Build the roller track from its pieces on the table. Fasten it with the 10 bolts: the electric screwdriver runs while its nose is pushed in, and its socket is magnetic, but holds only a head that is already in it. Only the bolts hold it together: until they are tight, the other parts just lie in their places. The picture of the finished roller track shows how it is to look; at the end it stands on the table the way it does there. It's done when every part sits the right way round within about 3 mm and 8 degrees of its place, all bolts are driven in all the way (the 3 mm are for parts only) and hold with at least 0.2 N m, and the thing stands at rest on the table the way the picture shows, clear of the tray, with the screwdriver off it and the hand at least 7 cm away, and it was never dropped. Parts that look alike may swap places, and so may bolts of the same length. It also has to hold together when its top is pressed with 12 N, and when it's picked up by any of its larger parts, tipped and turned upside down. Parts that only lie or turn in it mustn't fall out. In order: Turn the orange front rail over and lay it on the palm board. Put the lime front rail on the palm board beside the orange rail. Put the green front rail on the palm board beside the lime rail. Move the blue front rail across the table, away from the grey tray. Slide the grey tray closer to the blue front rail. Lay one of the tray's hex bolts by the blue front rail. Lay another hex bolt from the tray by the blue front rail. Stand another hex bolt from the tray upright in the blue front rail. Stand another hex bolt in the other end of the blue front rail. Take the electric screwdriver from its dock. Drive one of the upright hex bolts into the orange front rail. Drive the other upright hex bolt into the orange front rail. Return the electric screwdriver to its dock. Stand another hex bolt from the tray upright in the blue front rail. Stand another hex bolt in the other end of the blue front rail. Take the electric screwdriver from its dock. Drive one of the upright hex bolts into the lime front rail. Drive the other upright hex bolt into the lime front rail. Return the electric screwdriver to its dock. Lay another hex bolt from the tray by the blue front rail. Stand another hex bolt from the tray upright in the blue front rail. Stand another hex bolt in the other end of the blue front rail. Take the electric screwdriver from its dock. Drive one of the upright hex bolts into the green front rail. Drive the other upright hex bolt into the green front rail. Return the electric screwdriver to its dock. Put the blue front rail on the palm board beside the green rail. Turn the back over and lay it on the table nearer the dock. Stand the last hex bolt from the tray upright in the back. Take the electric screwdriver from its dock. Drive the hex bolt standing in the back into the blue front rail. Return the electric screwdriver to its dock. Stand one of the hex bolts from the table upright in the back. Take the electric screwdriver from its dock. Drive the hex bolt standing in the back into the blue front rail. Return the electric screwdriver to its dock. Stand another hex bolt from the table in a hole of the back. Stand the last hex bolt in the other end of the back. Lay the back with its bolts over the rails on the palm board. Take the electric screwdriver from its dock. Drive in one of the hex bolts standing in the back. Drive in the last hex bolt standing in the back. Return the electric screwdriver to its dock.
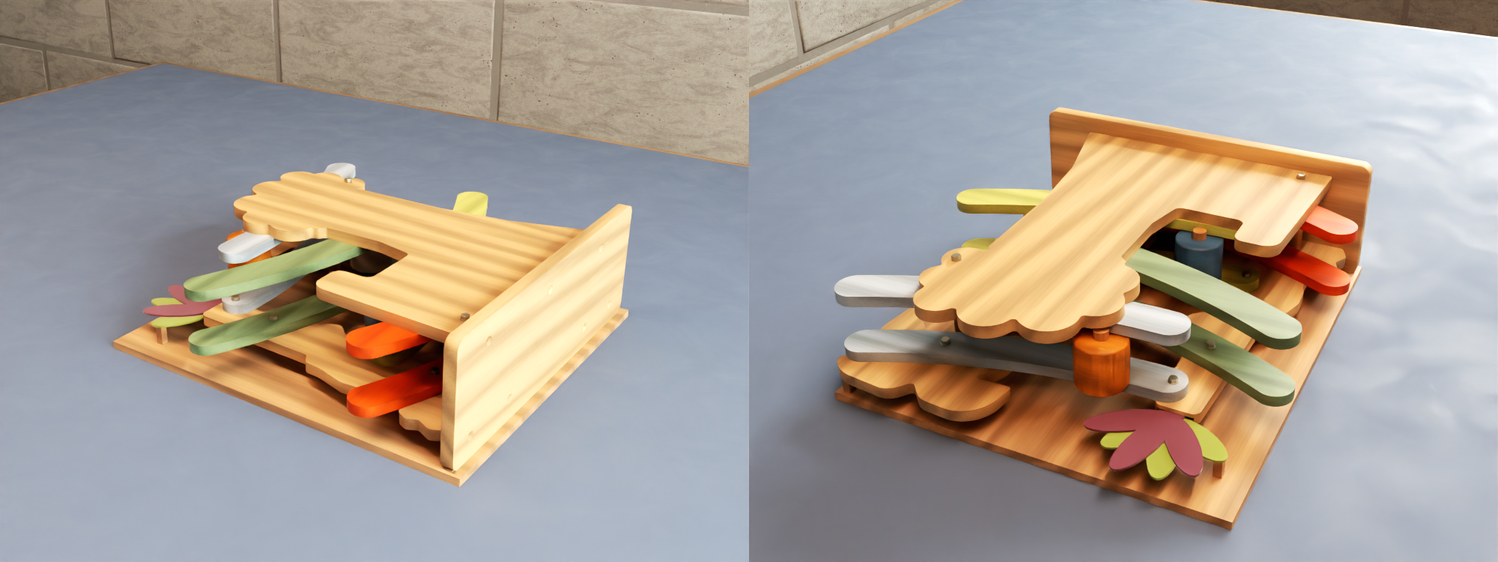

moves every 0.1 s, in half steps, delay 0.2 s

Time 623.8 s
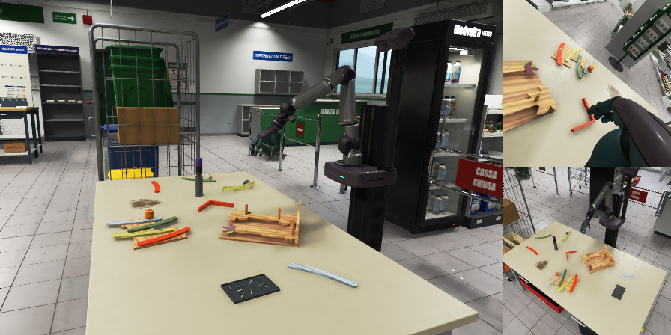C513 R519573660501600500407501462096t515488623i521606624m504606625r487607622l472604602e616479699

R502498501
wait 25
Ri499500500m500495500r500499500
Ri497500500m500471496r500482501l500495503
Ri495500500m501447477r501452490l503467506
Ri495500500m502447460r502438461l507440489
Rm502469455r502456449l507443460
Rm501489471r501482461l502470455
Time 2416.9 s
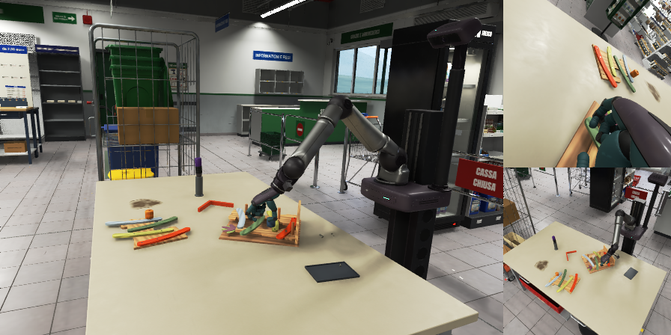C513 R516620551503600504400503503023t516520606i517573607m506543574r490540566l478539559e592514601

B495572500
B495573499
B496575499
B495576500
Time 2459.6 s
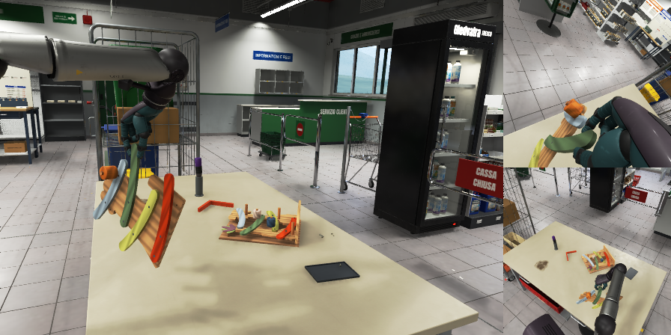C513 R429540462499600500418500557010t518530624i518565625m507545563r490543556l478542551e386489394

B496461500
B497468500
B498476500
B499483500
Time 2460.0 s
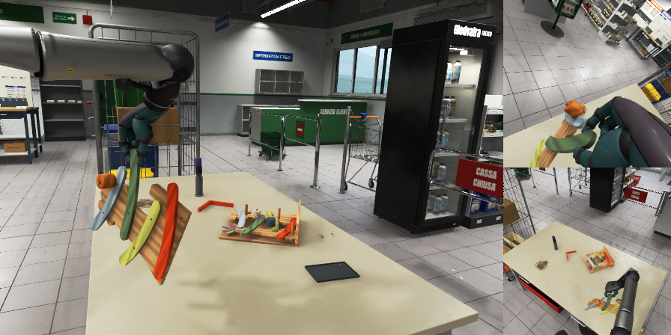C513 R435540443499600500418500557010t518530624i518565625m507545563r490543556l478542551e392489375

B499491500
B499496501
B500497506
B500493513
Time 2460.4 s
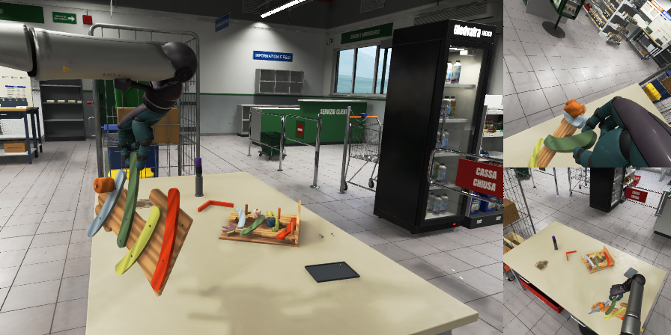C513 R438540435499600500418500557010t518530624i518565625m507545563r490543556l478542551e394489368

B500489520
B500484527
B501480533
B501477540
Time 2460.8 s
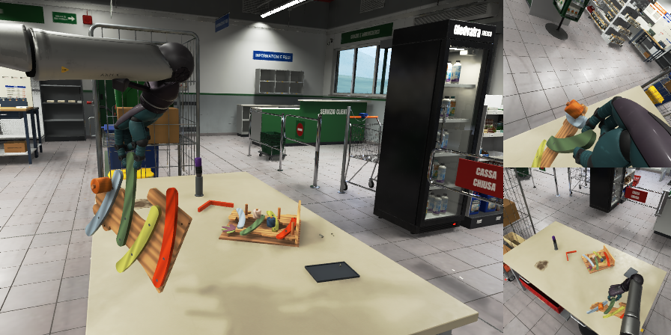C513 R434540436499600500415500553010t518530624i518565625m507545563r490543556l478542551e394489366

B501474546
B501471552
B502468557
B502465562
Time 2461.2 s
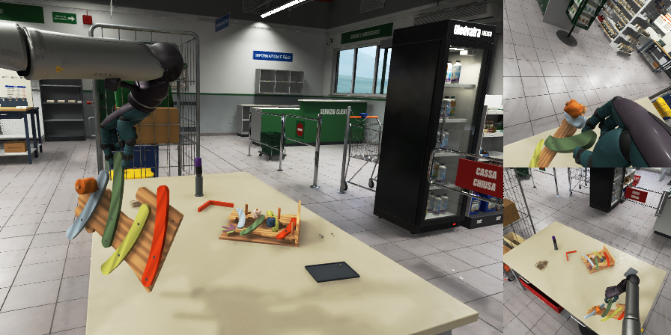C513 R426540436499600499409500542010t518530624i518565625m507545563r490543556l478542551e395489362

B503462567
B503459572
B503457576
B503455579
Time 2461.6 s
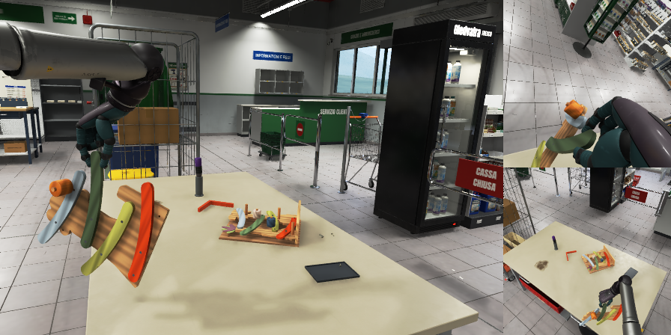C513 R414540435500600499403500525010t518530624i518565625m507545563r490543556l478542551e397489356

B503454581
B504453583
B504452585
Rt503530488 B504451587
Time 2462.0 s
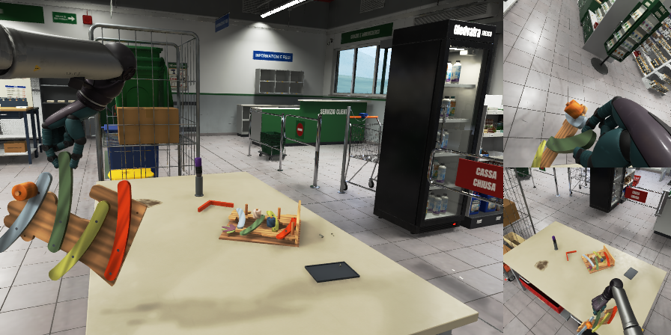C513 R399540430500600499400500501010t518530624i518565625m507545563r490543556l478542551e401489349

B504450588
B504450588
B504451587
Rt503530487 B504452586
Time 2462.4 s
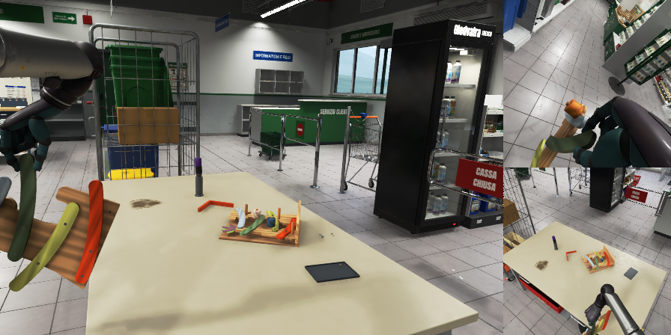C513 R384540421500600499403500476010t517530624i518565625m507545563r490543556l478542551e407489343

B504452584
B503453582
B503455580
B503457577
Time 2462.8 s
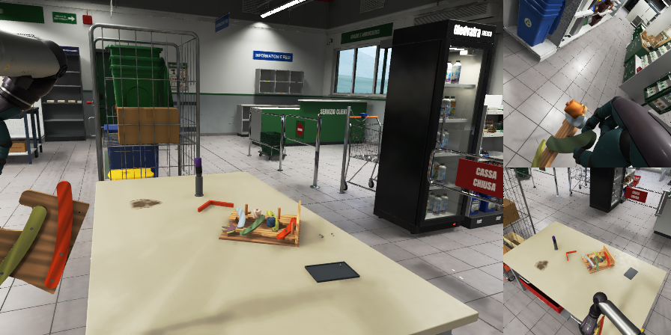C513 R372540408500600499412500452010t517530624i518565625m507545563r490543556l478542551e414489339

B503459573
B502461568
B502464563
B502467558
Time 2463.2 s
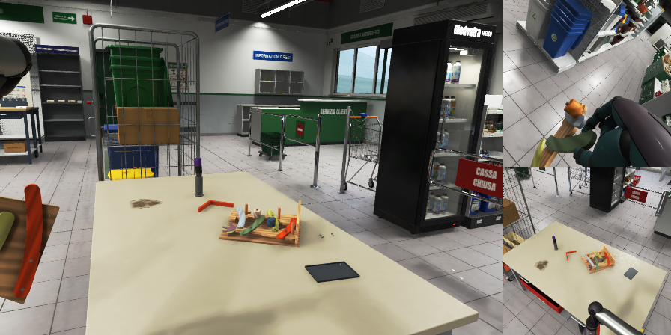C513 R365540395500600499425500434010t517530624i518565625m507545563r490543556l478542551e420489336

B502470554
B501473548
B501476542
B501480535
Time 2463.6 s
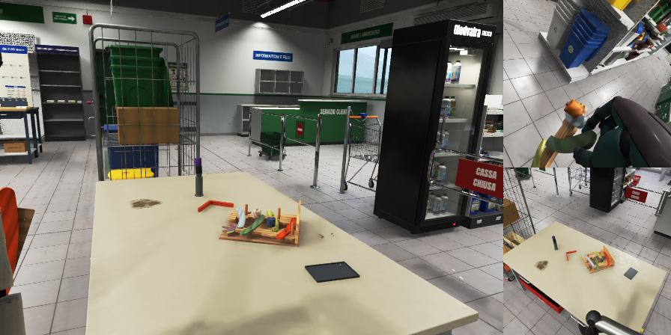C513 R361540384500600499437500422010t517530624i518565625m507545563r490543556l478542551e425489336

B500484529
B500488522
B500492515
B500495508
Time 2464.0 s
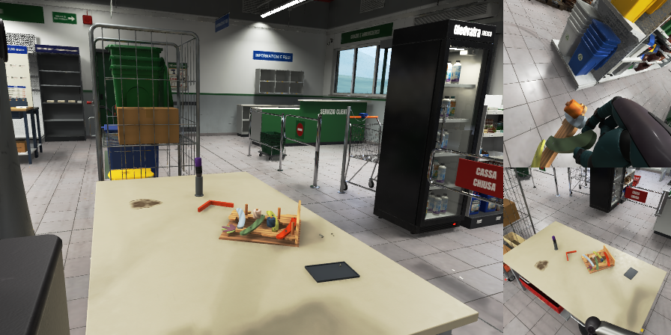C513 R360540378500600499444500417010t517530624i518565625m507545563r490543556l478542551e428489336

hold
B500496500
B500491499
B500484500
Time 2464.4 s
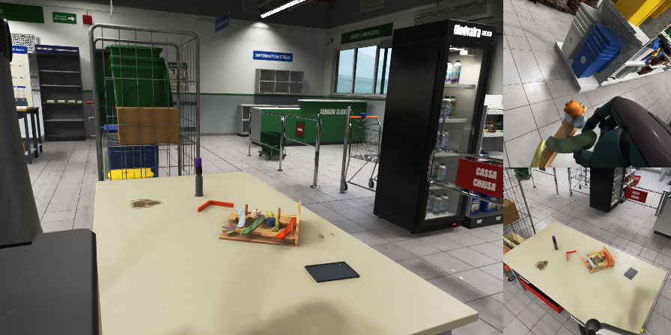C513 R360540376500600499446500416010t517530624i518565625m507545563r490543556l478542551e429489336

B500479500
B500474500
B500470500
B500465500
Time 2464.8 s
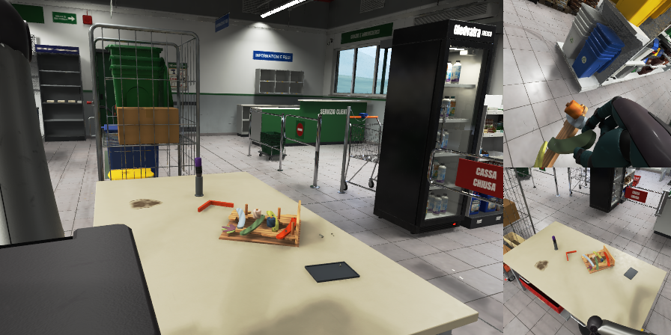C513 R365540379500600499446500416010t517530624i518565625m507545563r490543556l478542551e434489338

B500461500
B500456500
B500452500
B500448500
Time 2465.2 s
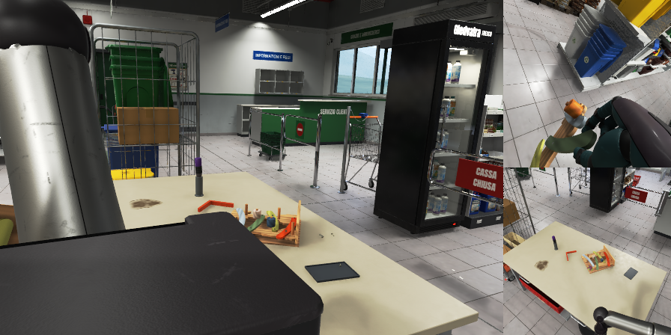C513 R380540385500600499446500416010t517530624i518565625m507545563r490543556l478542551e452489346

B500444500
B500440500
B500437500
B500435501
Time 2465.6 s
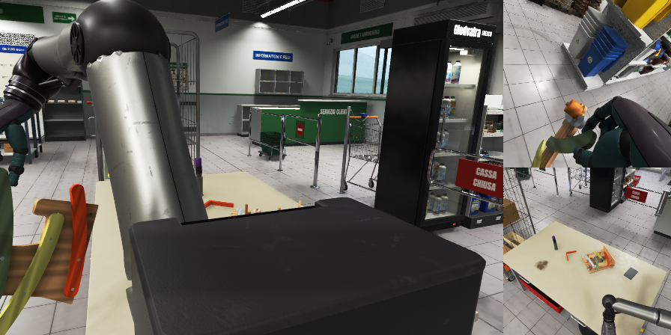C513 R401540394500600499446500416010t517530624i518565625m507545563r490543556l478542551e473489355

B500432501
B500430500
B500427500
B500426500
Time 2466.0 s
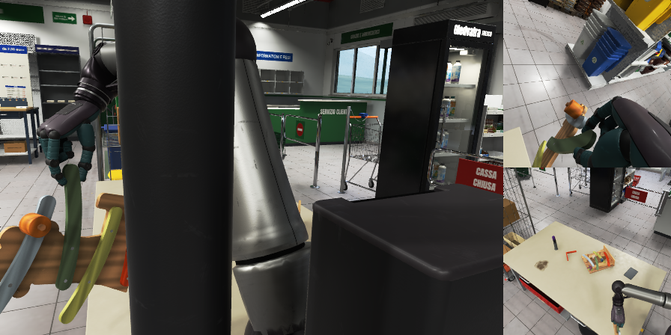C513 R426540406500600499447500415010t517530624i518565625m507545563r490543556l478542551e499489367

B500424500
B500424500
B500423500
B500423500
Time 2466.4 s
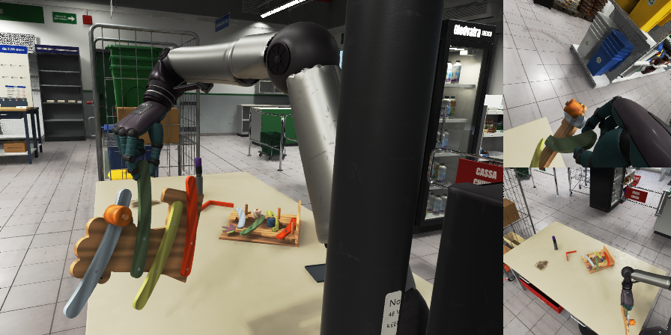C513 R455540419500600499447500415010t517530624i518565625m507545563r490543556l478542551e528489380

B500423501
B500423501
B500424500
B500425500
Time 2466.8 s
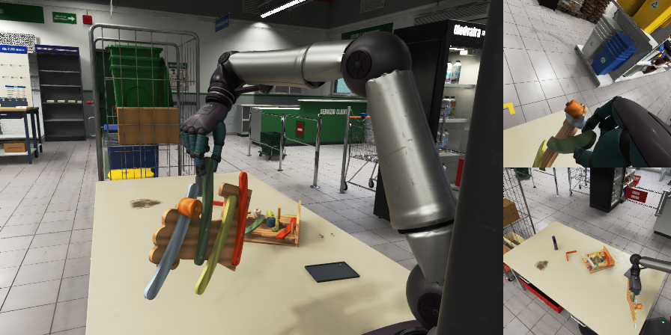C513 R481540430500600499447500415010t517530624i518565625m507545563r490543556l478542551e550489389

B500427500
B500429500
B500431500
B500434500
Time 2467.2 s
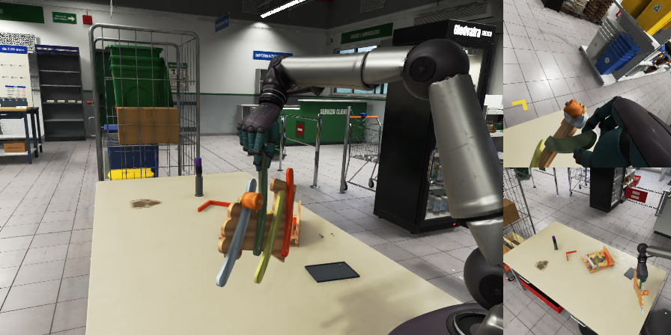C513 R513540444500600499447500415010t517530624i518565625m507545563r490543556l478542551e586489405

B500436500
B500439500
B500443501
B500447501
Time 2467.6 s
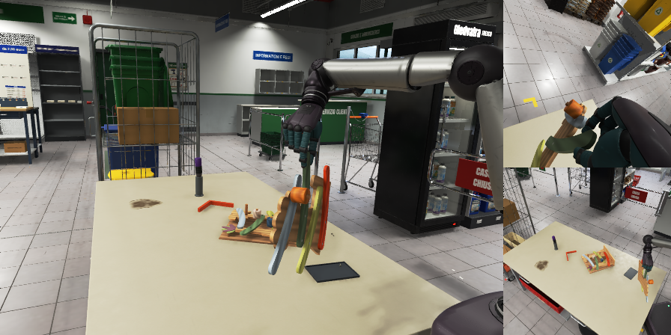C513 R539540456500600499447500415010t517530624i518565625m507545563r490543556l478542551e611489417

B500451500
B500454500
B500459500
B500463500
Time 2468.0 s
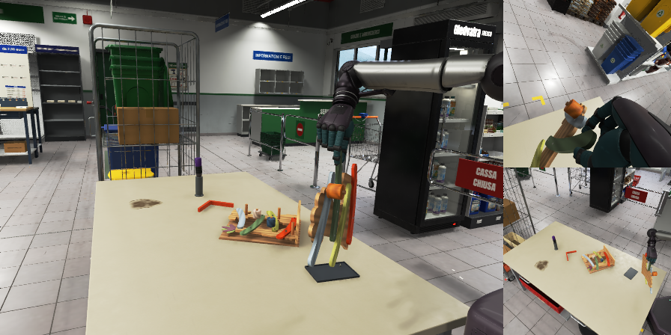C513 R559540465500600499447500415010t517530624i518565625m507545563r490543556l478542551e630489425

B500468500
B500473500
B500478500
B500483500
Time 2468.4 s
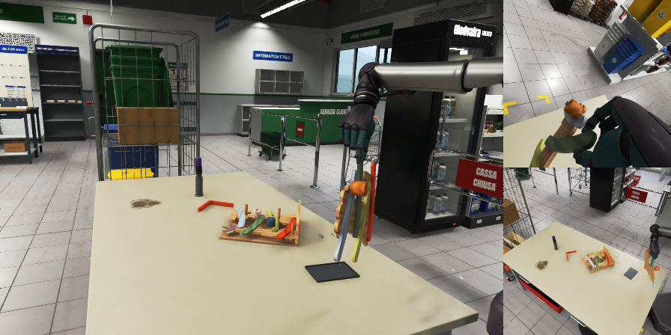C513 R573540471500600499447500415010t517530624i518565625m507545563r490543556l478542551e643489431

B500488500
B500494500
B500498501
B501497506
